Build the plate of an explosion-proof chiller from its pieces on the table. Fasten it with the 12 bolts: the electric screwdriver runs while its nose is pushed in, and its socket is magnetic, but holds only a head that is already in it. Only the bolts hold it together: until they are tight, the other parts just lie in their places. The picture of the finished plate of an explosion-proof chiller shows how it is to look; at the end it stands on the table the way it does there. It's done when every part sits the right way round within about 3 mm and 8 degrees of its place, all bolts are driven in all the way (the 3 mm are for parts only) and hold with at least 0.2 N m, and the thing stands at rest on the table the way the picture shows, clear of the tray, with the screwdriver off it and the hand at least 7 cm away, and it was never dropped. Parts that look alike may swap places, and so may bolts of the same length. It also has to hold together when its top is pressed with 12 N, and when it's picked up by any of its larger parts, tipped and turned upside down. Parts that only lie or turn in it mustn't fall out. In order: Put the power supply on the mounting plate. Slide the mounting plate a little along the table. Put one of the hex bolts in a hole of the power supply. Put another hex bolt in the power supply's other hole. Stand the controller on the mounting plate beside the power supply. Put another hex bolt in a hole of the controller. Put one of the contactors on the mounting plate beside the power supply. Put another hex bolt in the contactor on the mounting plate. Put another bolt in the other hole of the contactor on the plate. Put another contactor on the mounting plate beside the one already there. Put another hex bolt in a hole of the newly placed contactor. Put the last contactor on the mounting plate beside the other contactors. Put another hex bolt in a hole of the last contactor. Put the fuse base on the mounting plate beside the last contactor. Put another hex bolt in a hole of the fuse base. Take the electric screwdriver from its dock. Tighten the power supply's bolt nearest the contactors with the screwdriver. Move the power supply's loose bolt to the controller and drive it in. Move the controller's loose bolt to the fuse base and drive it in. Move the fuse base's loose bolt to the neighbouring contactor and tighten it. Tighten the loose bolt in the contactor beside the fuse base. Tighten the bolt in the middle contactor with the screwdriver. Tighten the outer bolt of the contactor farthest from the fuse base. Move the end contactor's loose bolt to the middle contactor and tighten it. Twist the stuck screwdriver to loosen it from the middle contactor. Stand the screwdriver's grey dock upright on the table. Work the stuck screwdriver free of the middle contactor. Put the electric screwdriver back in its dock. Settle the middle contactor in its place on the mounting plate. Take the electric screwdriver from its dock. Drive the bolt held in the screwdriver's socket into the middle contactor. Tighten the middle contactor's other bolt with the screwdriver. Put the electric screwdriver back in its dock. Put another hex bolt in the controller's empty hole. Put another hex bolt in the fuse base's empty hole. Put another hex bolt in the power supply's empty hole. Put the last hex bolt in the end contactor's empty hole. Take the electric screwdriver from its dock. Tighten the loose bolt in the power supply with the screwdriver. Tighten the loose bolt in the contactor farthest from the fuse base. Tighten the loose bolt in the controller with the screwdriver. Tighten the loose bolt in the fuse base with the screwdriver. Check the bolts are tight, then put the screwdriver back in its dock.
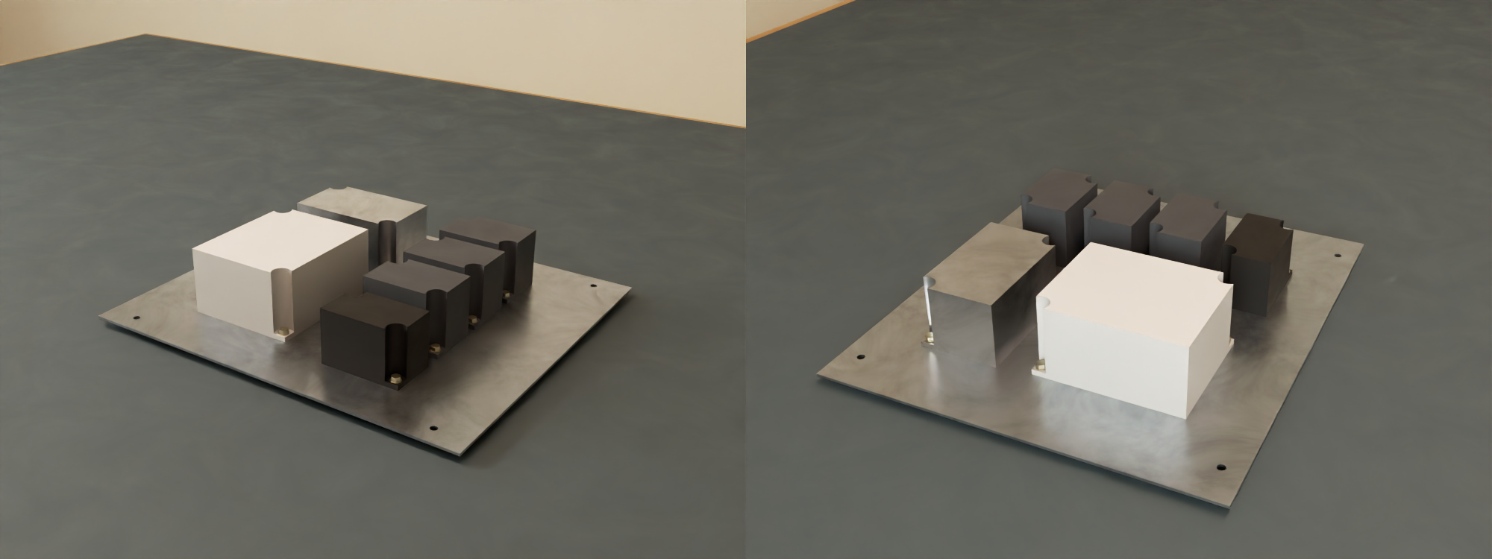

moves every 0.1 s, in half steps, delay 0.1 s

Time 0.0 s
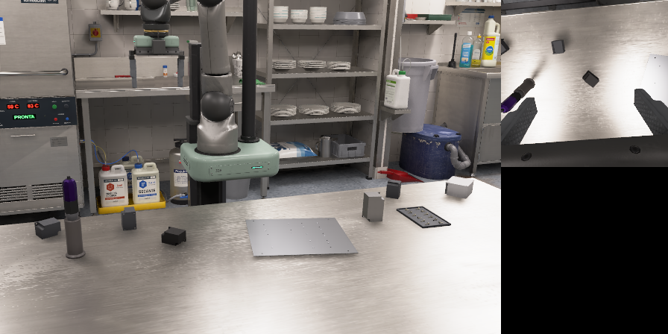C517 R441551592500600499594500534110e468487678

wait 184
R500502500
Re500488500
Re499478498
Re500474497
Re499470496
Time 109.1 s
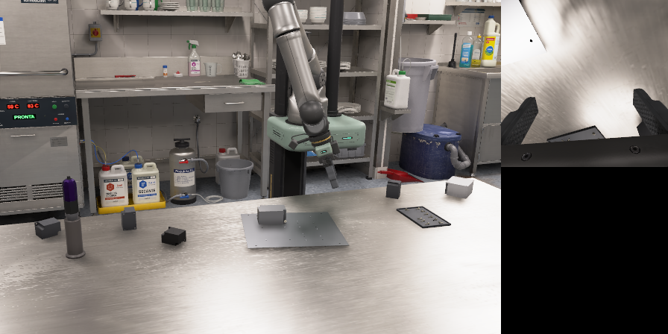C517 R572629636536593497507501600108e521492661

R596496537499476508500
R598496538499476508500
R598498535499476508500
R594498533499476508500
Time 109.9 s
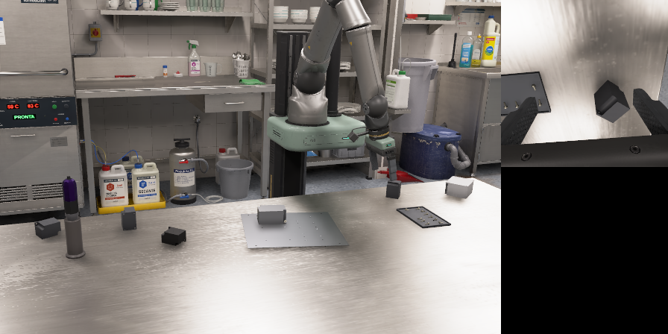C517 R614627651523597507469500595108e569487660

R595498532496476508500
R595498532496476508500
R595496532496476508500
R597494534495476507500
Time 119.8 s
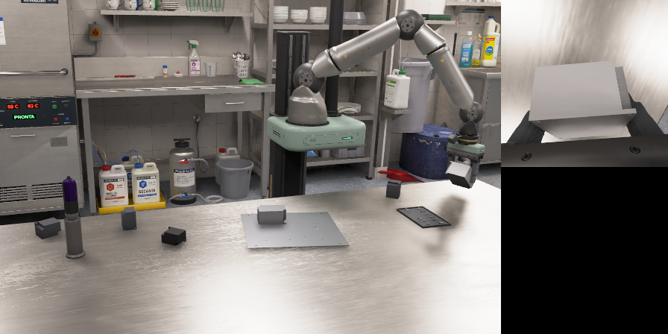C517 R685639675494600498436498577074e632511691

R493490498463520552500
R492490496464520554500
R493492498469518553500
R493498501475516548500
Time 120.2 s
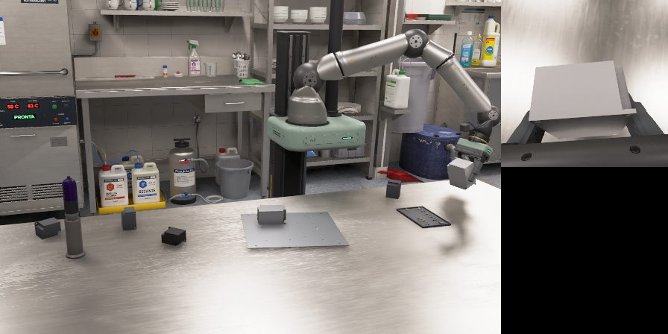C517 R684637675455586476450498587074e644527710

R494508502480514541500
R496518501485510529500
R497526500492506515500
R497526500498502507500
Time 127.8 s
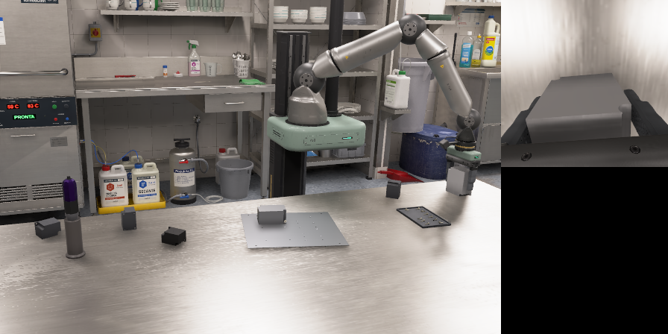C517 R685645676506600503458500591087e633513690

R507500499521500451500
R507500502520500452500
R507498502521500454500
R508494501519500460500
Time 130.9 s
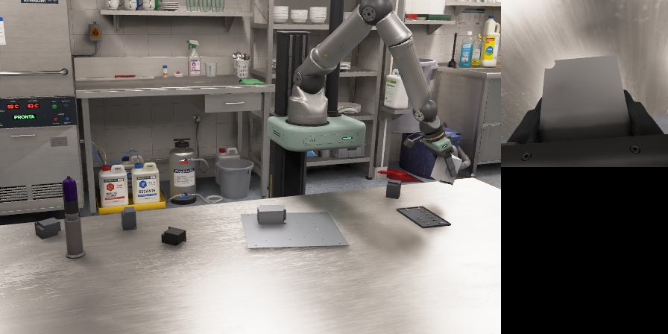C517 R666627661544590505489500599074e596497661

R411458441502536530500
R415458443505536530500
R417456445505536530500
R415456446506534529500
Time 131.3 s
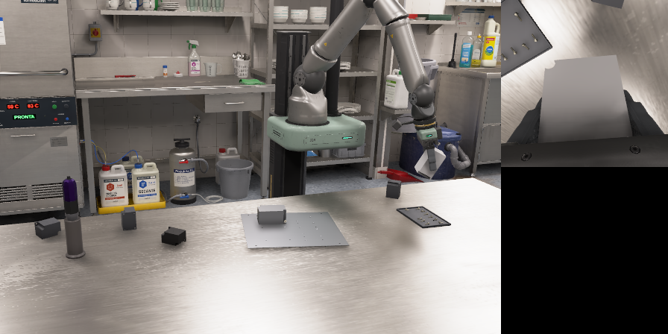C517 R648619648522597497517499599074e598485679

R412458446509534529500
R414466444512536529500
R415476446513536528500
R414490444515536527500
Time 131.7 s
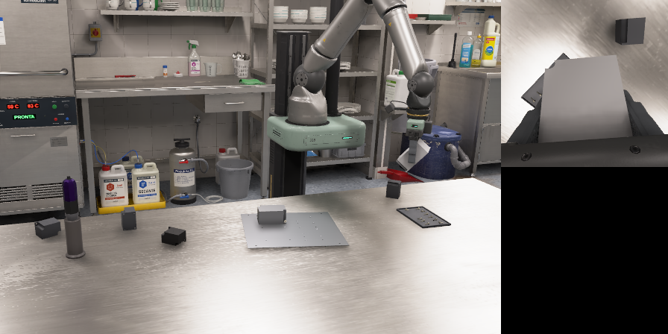C517 R629610636500600501543499590074e598483684

R413506443518536527500
R411518444519536526500
R411524447521538524500
R413524450522538520500
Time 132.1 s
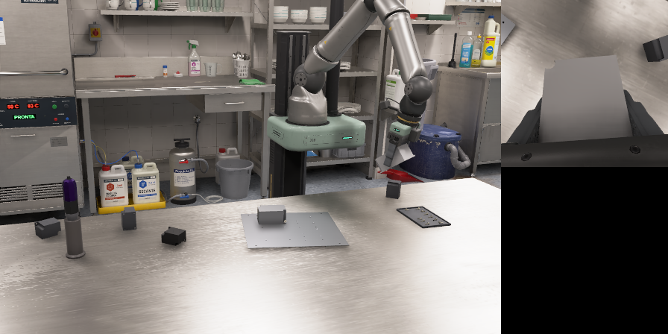C517 R610611624483597517567499575074e601490673

R416524450524536519500
R416522450525536518500
R418520449526536515500
R419520451527536514500e464592418
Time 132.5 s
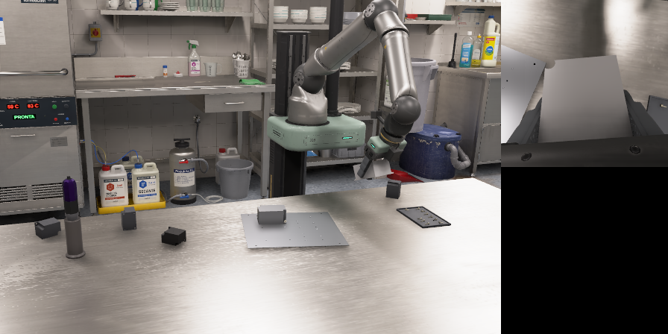C517 R591617612477588541586498552074e599506655

R422524451529536512500
R427524451528536508500
R430516454525532505500
R443510464521524503500
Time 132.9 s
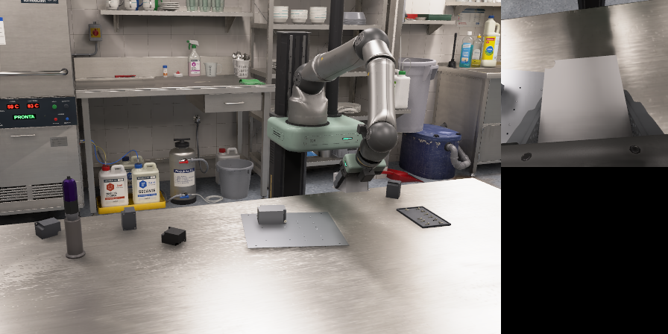C517 R573622600485575565597498525074e588527636

R463506478515518503500
R481504490508510501500
hold
hold
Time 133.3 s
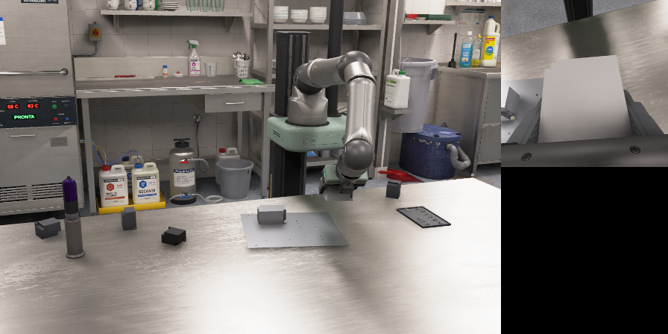C517 R564624594494566575599498511074e576541629

hold
hold
hold
hold
B500493500
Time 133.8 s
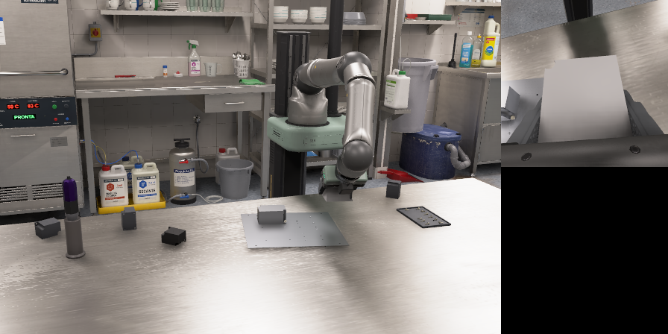C517 R564624594494566575599498511074e576541629

B500480500
R496498498 B500465500
B500454500
B500447500
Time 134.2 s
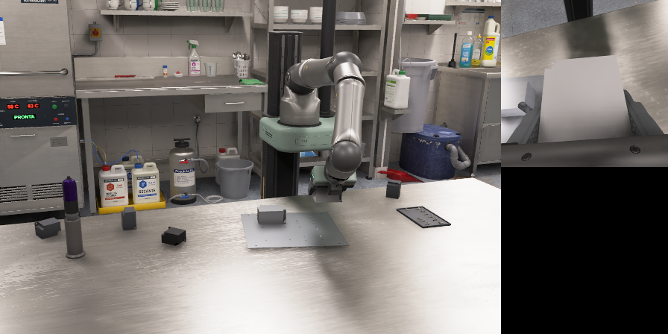C517 R554624591493566575599498511074e569541626

B500444499
B500445499
B500451500
B500461500
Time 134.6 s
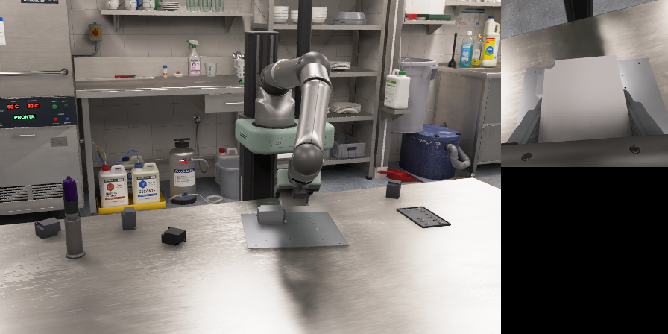C517 R530624583494566575599497510074e545541618

B500474500
B500488500
hold
hold
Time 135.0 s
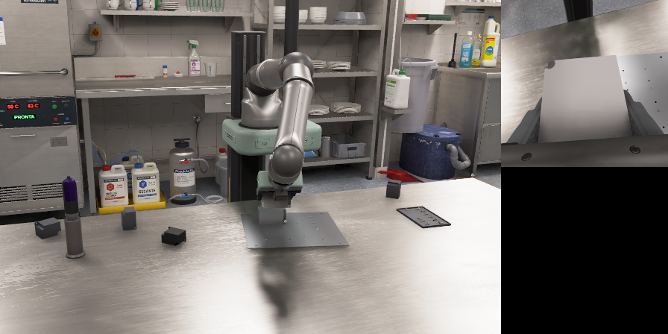C517 R521624580494566575599497510074e533541615

hold
hold
hold
hold
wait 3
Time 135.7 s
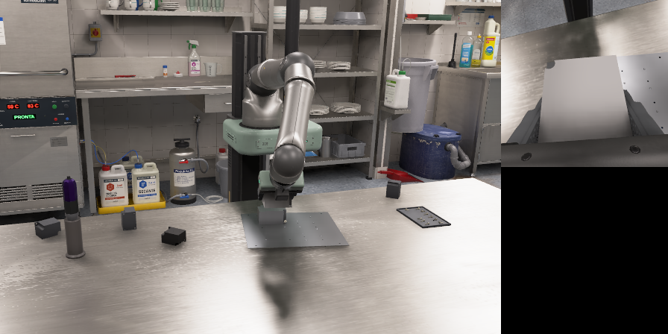C517 R521624580494566575599498511074e533541615

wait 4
R500502500
R500512500
R501524502
R503538500
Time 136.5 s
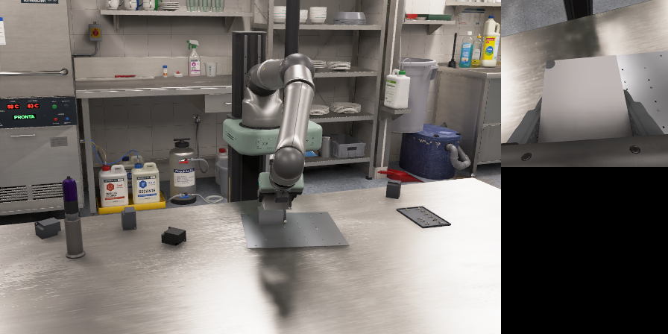C517 R521627580494566575599498511074e533543614

R503548500
R502550499
R502548499
R502542499
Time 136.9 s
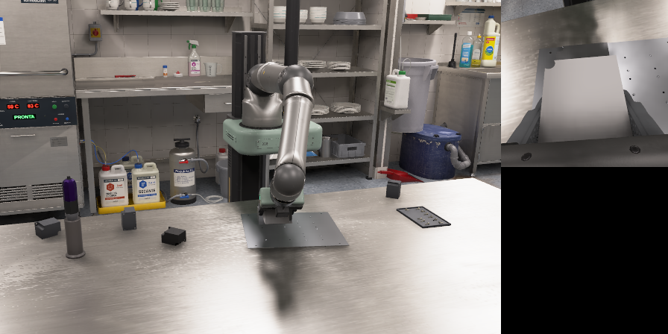C517 R521637580494566575599498511074e532550613

R502532499
R500522500
R500512503
R500504500
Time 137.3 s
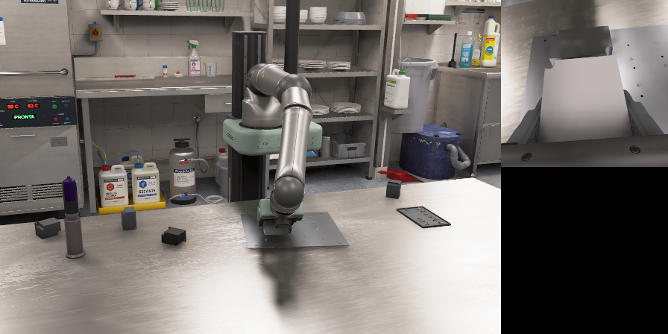C517 R521644580494566575599498511074e531556612

hold
R500498500
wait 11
R500500500
R500504500501500502500
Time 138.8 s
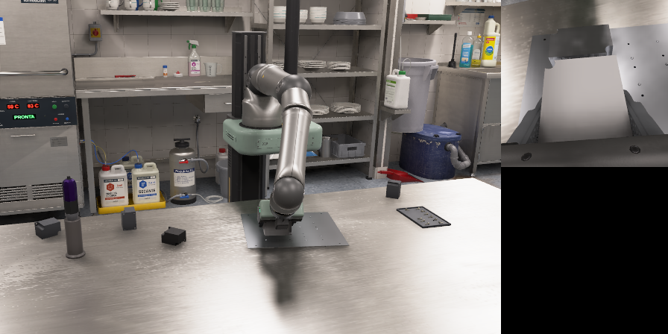C517 R522644580494566575599498511074e531557612

R500508497
R500510497
R499512498
R499510498
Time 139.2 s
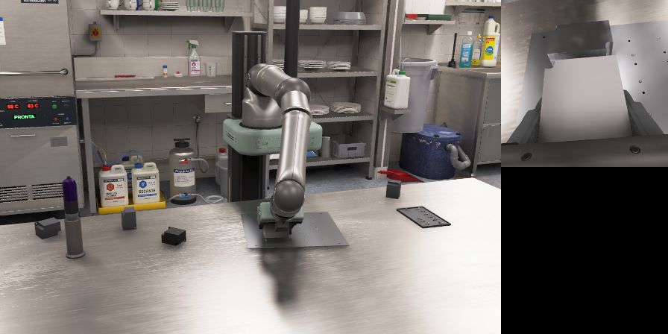C517 R522646580493566575599498511074e531559612

R502506499
R502504499
hold
hold
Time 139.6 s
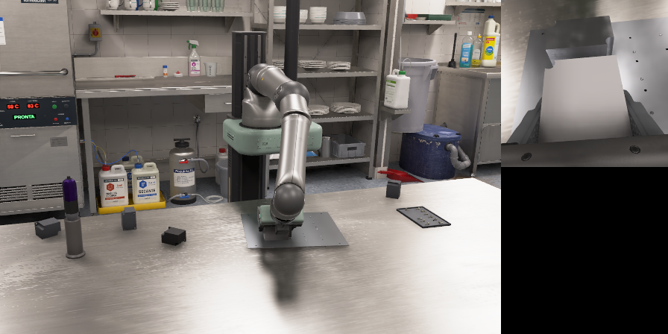C517 R522647580493565576599498511074e530561612

R503502500
R501502502
hold
R498500501
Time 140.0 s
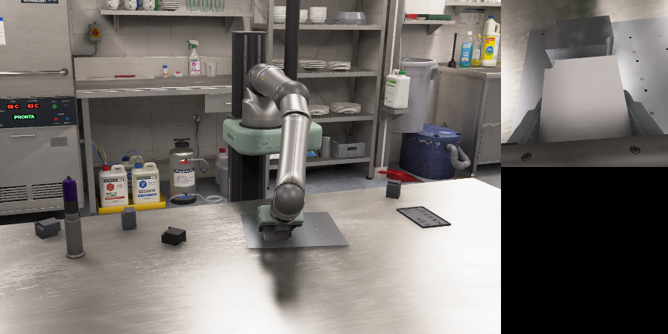C517 R522648580493565575599498511074e531561612

R497500500
hold
R497500497
hold
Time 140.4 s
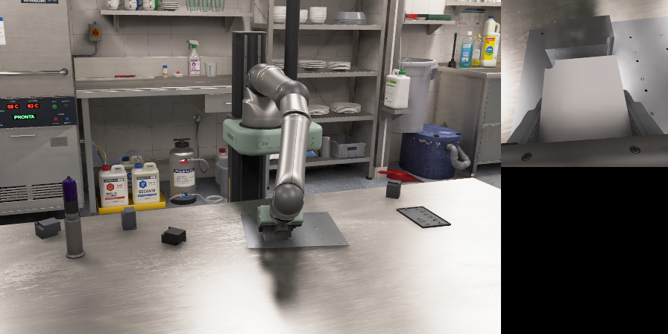C517 R521648580493565575599498510074e530561612

hold
R499500498
R500500500
hold
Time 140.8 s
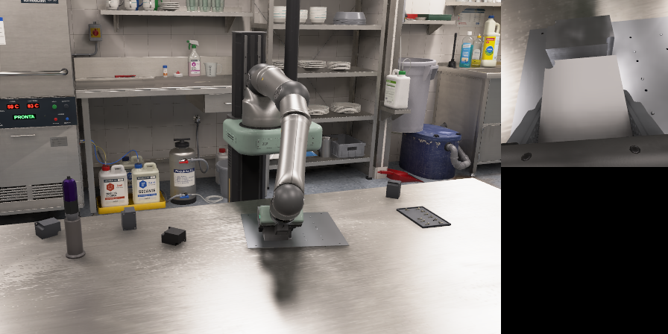C517 R521648580493565575599498511074e530561612

hold
hold
hold
hold
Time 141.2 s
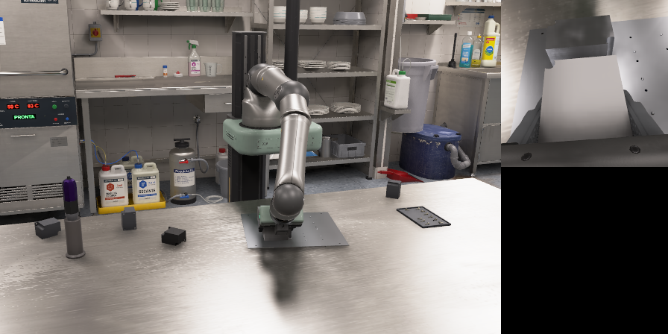C517 R521648580493565575599498511074e530561612

hold
hold
hold
hold
hold
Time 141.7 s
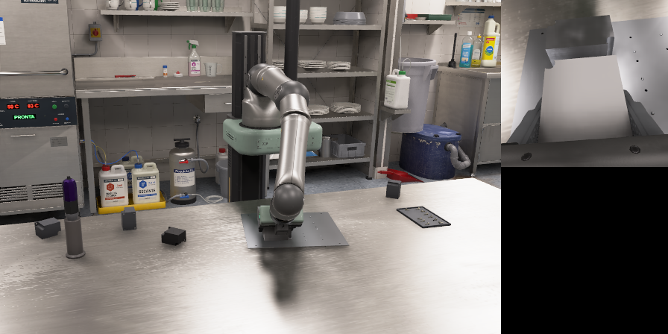C517 R521648580493565575599498511074e530561612

hold
hold
hold
hold
hold
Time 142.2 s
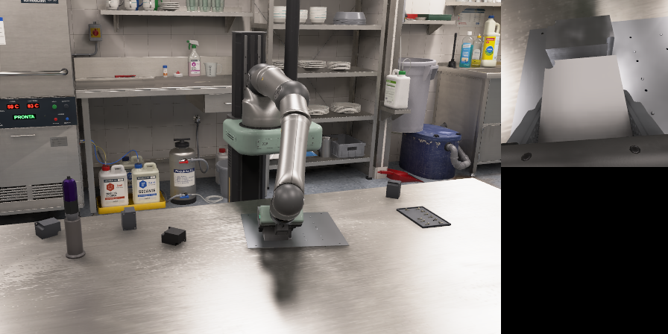C517 R521648580493565575599498511074e530561612

hold
hold
hold
hold
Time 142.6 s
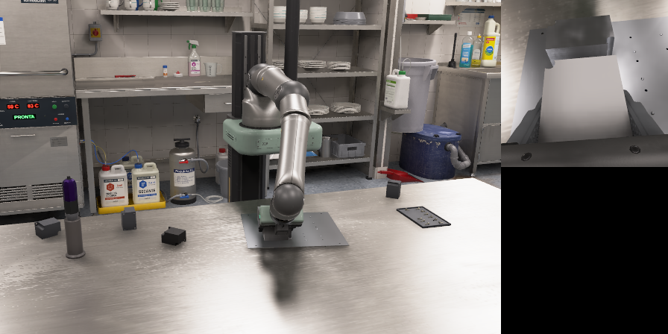C517 R521648580493565575599498511074e530561612

hold
hold
hold
hold
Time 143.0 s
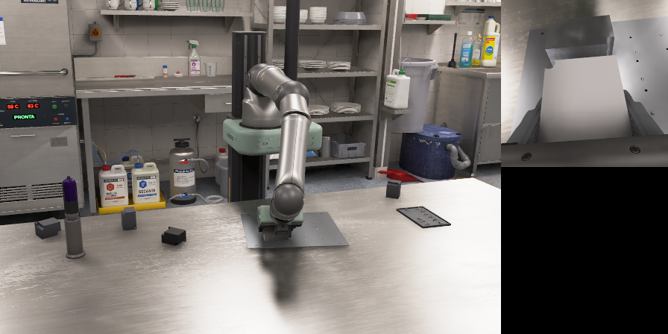C517 R521648580493565575599498511074e530561612

hold
hold
hold
hold
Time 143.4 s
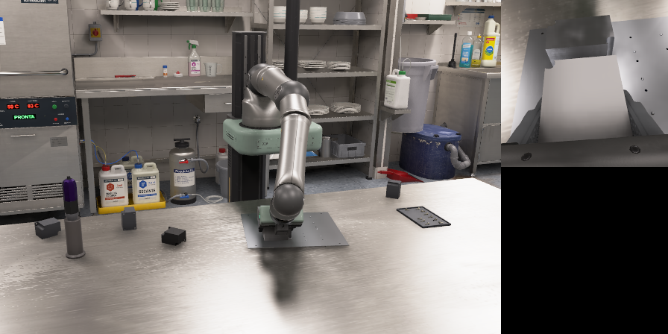C517 R521648580493565575599498511074e530561612

hold
hold
hold
hold
hold
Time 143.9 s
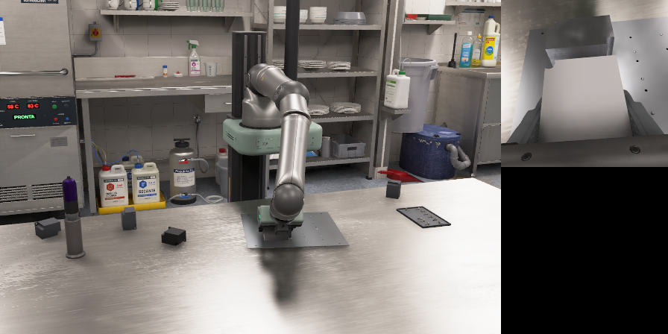C517 R521648580493565575599498510074e530561612

hold
hold
hold
hold
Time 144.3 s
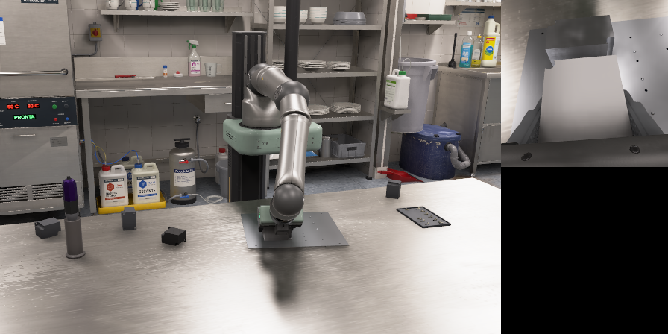C517 R521648580493565575599498510074e530561612

hold
hold
hold
hold
hold
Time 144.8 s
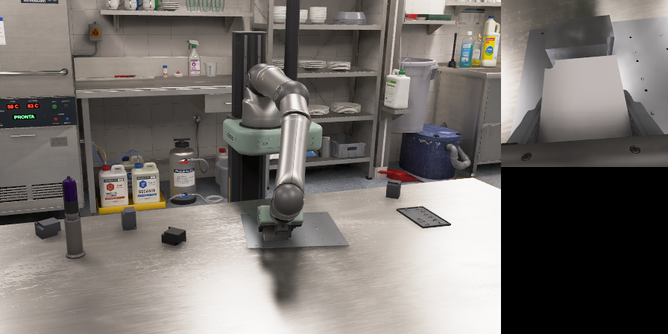C517 R521648580493565575599498510074e530561612

hold
hold
hold
hold
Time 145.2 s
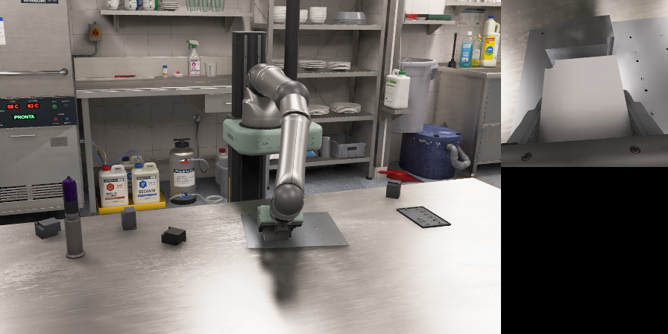C517 R521648580493565575599498510074e530561612

hold
R500502500498500501514
R500502500498500501512
hold
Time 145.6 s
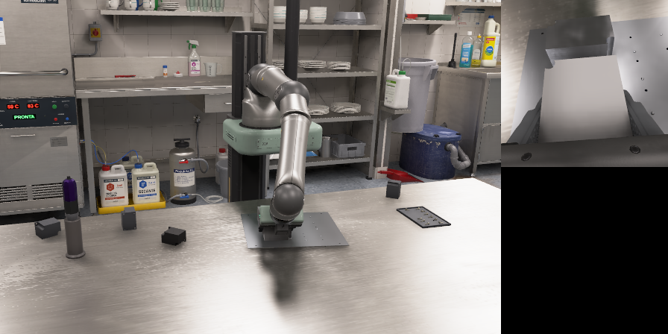C517 R521648580493565575599498510076e530561612

hold
R502496499
R500488497
R499474493
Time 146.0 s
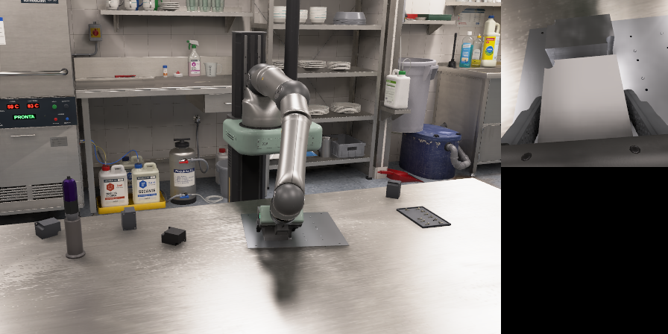C517 R522647580493566575599498510086e531560612

R501458489
R507450489500502500500
R519450495502504499500
R535458502502510499500
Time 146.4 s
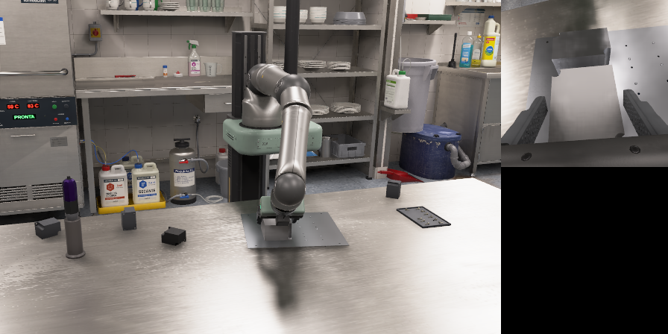C517 R522638578494566575600498509086e531554612

R556476513503518500500
R573492527506524500500e529480510
R589504537506528500500
R596510542504530499460
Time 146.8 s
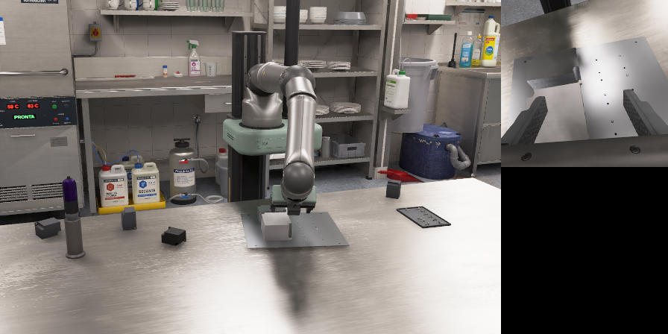C517 R534634581503564577600498497086e535550614

R596510545506530498460
R594508543506530498460
R596508542504530499469
R593506539504530499500e533476517
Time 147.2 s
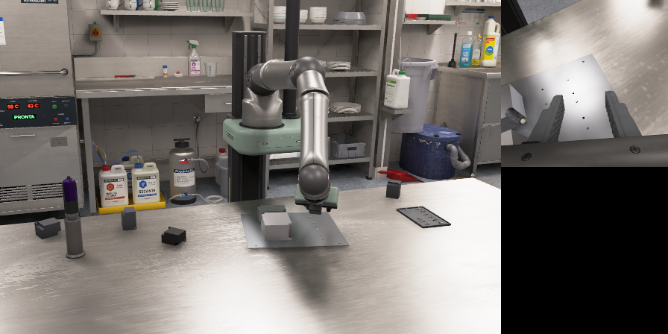C517 R555636590521561576597498474044e542544617

R592506538505530496500
R592508538505532496500
R593508539503532497500
R593510539503530497500
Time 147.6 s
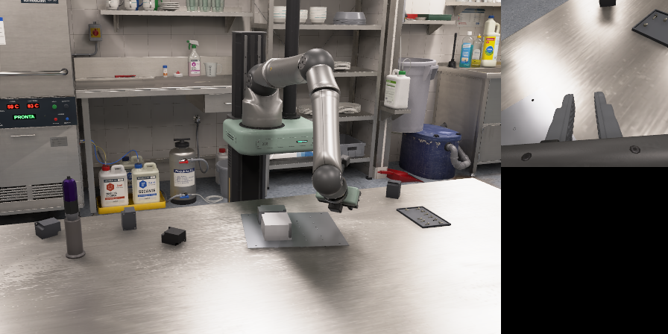C517 R578638600542558570586498450022e550537621

R594508541505530496500e530482520
R593508539505530496500
R595508538503530497500
R596508537503530497500
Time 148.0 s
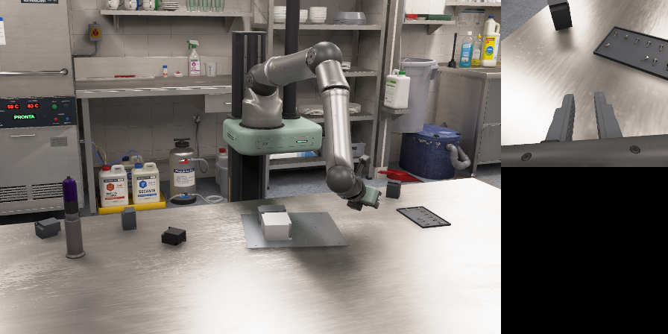C517 R596640607557555562575498433022e554534624

R595510535502530496500
R592512535502530496500e528496518
R591512536502532496500
R585512536502530496500
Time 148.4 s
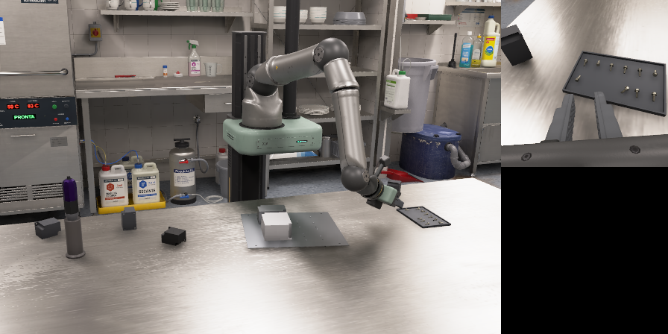C517 R620642616572551546555498416022e562532629

R575510531502526496500
R562508524502522496500
R543504516500516497500e517502511
R523502509
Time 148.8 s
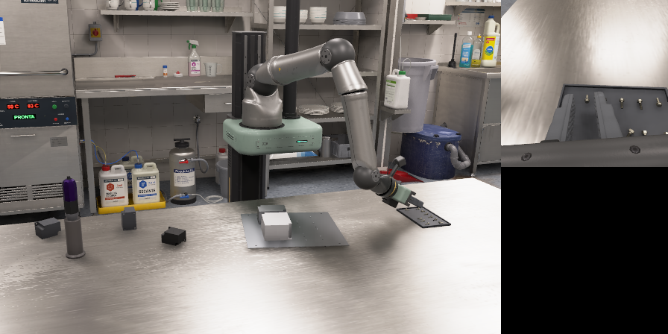C517 R634644622581549533539498408022e564532631

R511500504500502500500
hold
R500500500
hold
